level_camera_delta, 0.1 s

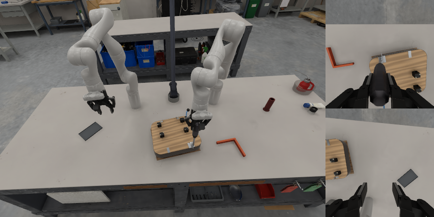R -338 593 594, 0 100 0, -99 0 -11, 56. L 148 673 526, 0 100 -2, -100 0 -2, 30. Camera 929, -3 71 71, 100 5 0

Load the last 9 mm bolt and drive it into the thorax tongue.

R500500500 L500505502500500500489
